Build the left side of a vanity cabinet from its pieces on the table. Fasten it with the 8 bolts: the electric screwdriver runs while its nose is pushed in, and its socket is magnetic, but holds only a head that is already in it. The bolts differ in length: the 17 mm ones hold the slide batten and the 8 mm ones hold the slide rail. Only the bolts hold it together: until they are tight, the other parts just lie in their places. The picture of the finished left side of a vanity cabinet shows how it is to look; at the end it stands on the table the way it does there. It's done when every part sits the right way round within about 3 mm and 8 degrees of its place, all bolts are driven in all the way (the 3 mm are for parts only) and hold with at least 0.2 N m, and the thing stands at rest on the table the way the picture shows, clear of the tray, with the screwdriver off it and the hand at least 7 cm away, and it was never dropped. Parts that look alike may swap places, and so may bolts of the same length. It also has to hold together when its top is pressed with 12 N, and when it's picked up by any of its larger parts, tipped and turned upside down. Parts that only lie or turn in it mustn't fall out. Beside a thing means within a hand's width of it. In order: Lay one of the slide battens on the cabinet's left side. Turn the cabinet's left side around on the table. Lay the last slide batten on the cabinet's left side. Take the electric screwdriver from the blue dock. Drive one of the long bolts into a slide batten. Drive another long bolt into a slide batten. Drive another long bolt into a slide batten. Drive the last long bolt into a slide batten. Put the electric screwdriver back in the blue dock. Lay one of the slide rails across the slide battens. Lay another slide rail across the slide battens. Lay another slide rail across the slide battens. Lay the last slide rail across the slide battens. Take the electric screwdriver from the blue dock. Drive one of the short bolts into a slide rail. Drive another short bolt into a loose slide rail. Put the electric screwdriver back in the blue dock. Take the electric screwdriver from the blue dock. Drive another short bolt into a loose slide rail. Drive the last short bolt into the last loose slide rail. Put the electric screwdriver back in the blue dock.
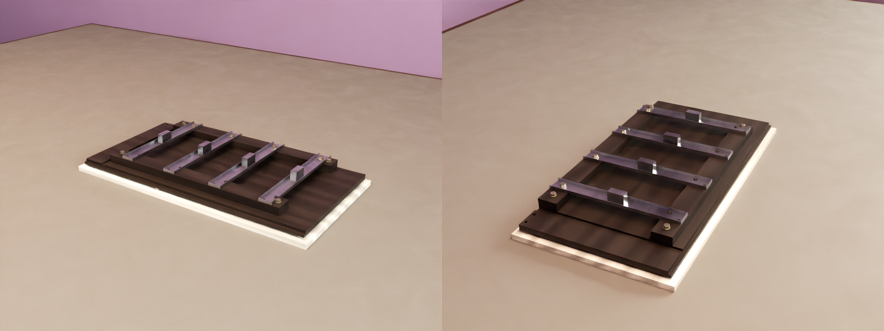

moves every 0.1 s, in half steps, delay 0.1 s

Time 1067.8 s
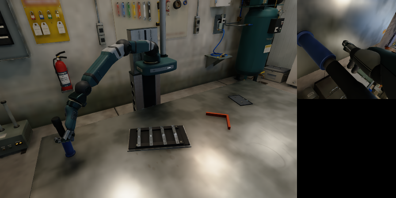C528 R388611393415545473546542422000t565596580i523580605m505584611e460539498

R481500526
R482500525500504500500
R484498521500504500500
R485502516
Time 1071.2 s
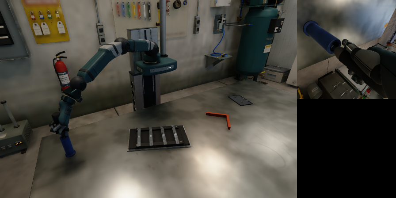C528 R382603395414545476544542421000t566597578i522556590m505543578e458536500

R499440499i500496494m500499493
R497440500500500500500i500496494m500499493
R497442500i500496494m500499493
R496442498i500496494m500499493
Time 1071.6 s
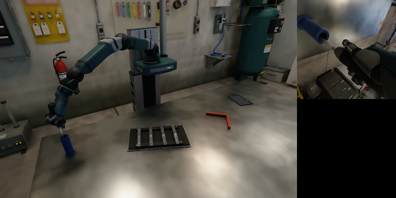C528 R382592395414546476544542421000t566597578i522553589m505542576e459531501

R496440498i500496494m500500493
R497444500m500500492
R499452501i500496494
R501470501m499500492
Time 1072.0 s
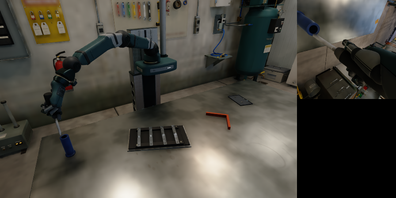C528 R382580395414545476544542421000t566596578i522550587m506540575e460528502

Ri500497494
R500496500i500497494
Ri500497494m500500492
hold
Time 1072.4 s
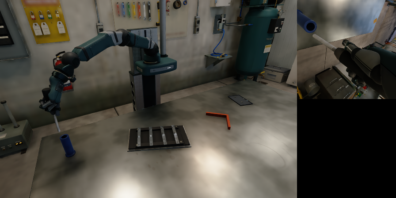C528 R381578395414545476544542421000t565596579i522548586m505539574e460527502

Ri500497494
Ri500497494m500500492
hold
Ri500497493
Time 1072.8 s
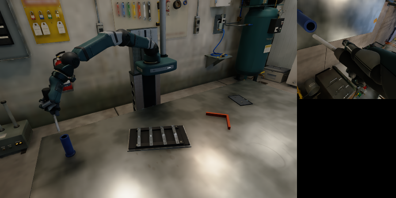C528 R381578395414545476544542421000t565596579i522546585m506538574e460527502

Rm499501491
Ri500497493
hold
hold
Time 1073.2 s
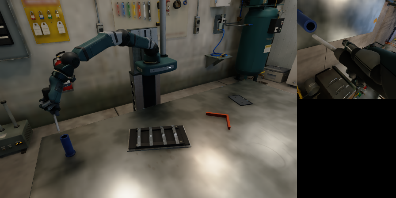C528 R381578395414545476544542421000t565596579i522545584m506537573e460527502

Ri500497493
hold
hold
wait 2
Rm500501491
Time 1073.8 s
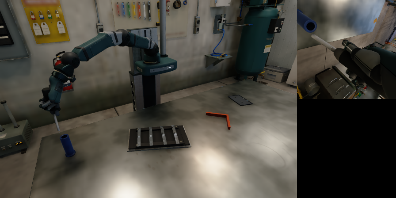C528 R381578395414545476544542421000t566596579i522544583m505537573e460527502

hold
hold
hold
Ri500498493
hold
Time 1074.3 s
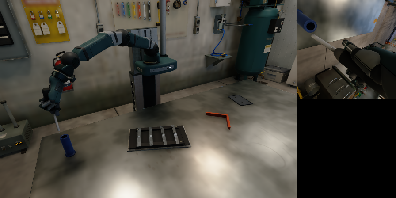C528 R381578395414545476544542421000t566596579i522543582m506536573e460527502

hold
Ri500498493
hold
hold
Ri500498493
hold
hold
hold
Ri500498493
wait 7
R516500493501498499500
R536500483500494497500
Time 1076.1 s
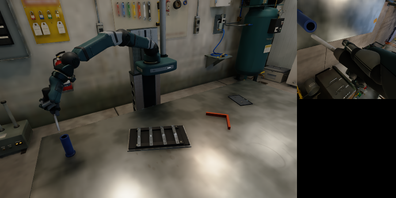C528 R383579394414545475545543422000t566596579i522543582m506536573e460527502

R563500471499492499500
R588502465499488499500
R602504463501486499500i500498493
R605504460501484499500
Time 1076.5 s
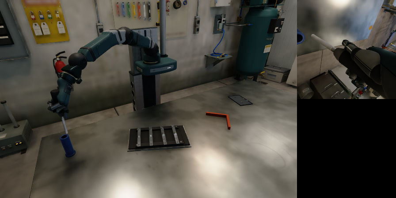C528 R401579386417546468552542426000t566596579i522543582m506536572e466523500

R605506460501484499500
R605506463500486497500
R607506468500486497500m499502491
R614504473500484497500
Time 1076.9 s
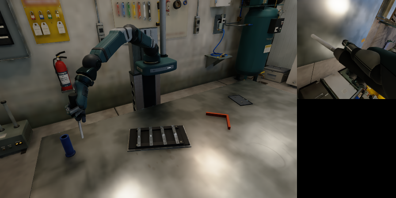C528 R419581379420546461559542431000t566596579i522543582m506536572e474521498

R617504476501484499500i500498493
R618506477501484499500
R617508479500484497500
R617504484500484497500
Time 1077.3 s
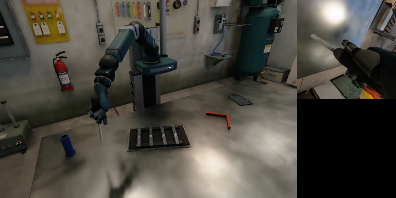C528 R443582374426546452566542438000t566596579i522542582m506536572e483517497

R618502491500484497500i500498493
R619504496501484499500
R618506497501484499500
R618506497501484499500
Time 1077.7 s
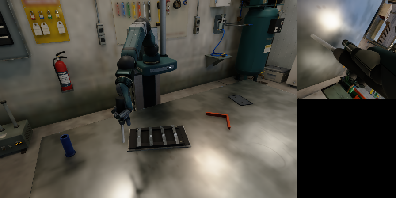C528 R470584372433547443574542447000t566596579i521542582m506536572e492514497

R617506500501484499500
R617504503501484499500
R614504505501484499500i500498493
R610502507501484499500
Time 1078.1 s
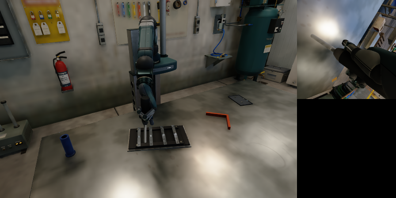C528 R493585372440547436580542456000t566596579i521542581m506536572e501512498

R607502512501484499500
R610504515499484499500
R611506519500484497500
R614504522501484499500
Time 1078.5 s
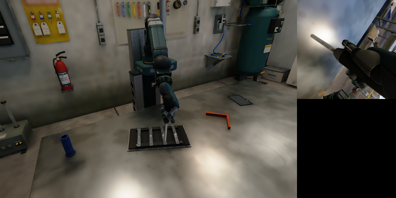C528 R515586375447548429584541465000t566596579i521542581m506536572e509510499

R612504527501482499500
R612504532501482499500i500498493
R612506538501484499500
R613506539501482499500
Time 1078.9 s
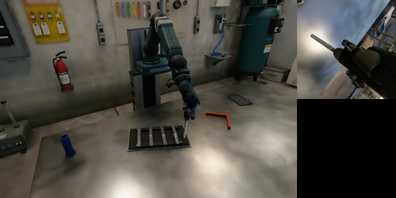C528 R536587380455548424587541474000t566596579i521542581m506536572e517508502

R612506541501482499500
R609506543501484499500
R605504545501484499500
R603504546501484499500
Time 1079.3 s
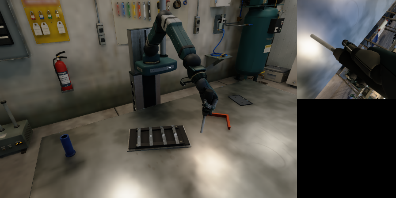C528 R560589389466548419590541487000t566596579i521542581m506536572e525506505

R602506547501484499500
R601508553501482499500
R598512559503482500500
R597512563503482500500
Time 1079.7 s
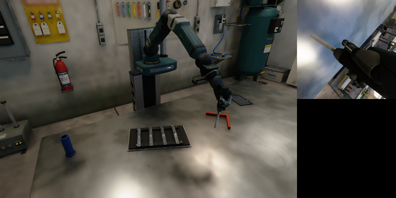C528 R578591398475548416591541496000t566596579i521542581m506536572e533506509

R594510566501482499500i500498493
R590506570501484499500
R585504574501484499500
R582506579501482499500
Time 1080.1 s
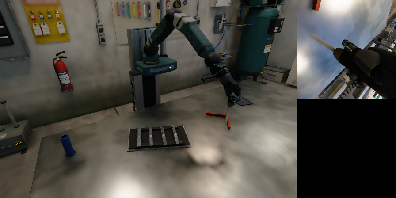C528 R599593414487549414591541509000t566596579i521542581m506536572e539504514

R582506585501482499500
R583506586503482500500
R585504588503482500500
R586502589503482500500
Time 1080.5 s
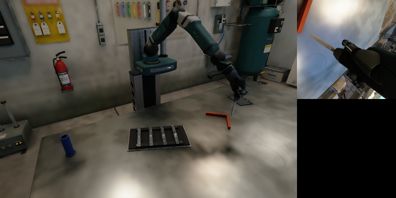C528 R614594429496549413589541519000t566596579i521542581m506536572e545502521

R583504589501482499500
R578508589501482499500
R572510592503482500500
R569508597503482500500
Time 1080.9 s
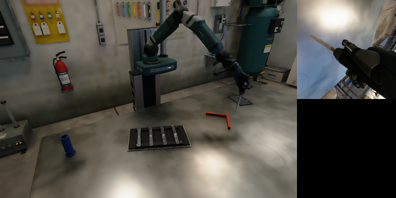C528 R631596447508550414586540531000t566596579i521541581m506536572e551501527

R564506601503482500500
R556508604501482499500m500502491
R550508606500480500500i500498493
R549506608501480501500
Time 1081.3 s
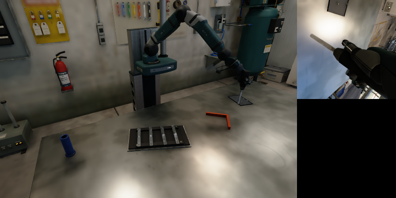C528 R643598467519550416581540542000t566596579i521541581m506536572e555500535

R546506605503482500500
R542508603503482500500m499502491
R537508605503482500500
R533508612501480501500
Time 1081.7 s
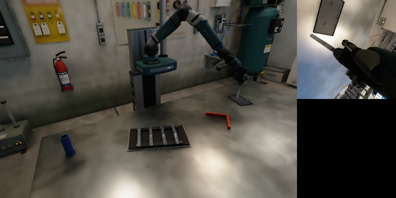C528 R653600491531551420574540554000t566596579i521541580m506535572e558499543

R529508613501480501500
R529508613503480500500
R525516606503482500500
R518530595503484500500
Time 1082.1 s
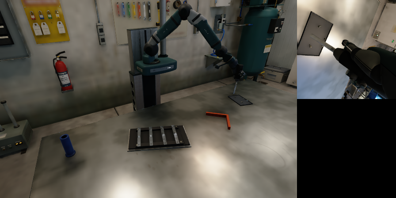C528 R658603513541551424566540563000t566596579i521541580m506535572e561498551

R510542570503488500500i500498493
R503546538
R500534514
R498516507
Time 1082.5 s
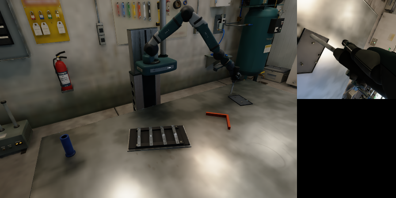C528 R659611519544552426564540566000t566596579i521541580m506535572e565502553

hold
hold
hold
hold
hold
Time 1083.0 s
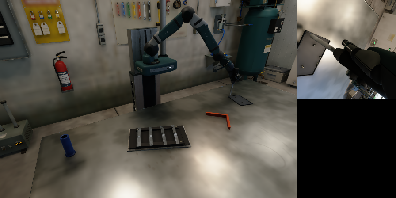C528 R659611520544552426564540566000t566596579i521541580m506535572e565502553

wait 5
R500498500501500501500
hold
hold
R500500503
hold
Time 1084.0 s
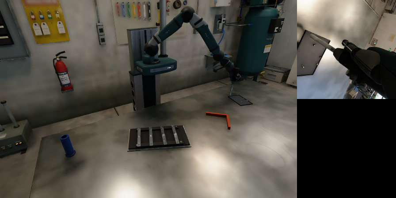C528 R659612519543552426564540566000t566596579i521541580m506535572e565502553

R500498503
hold
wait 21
R510500493501502499500
R523502481503506494500
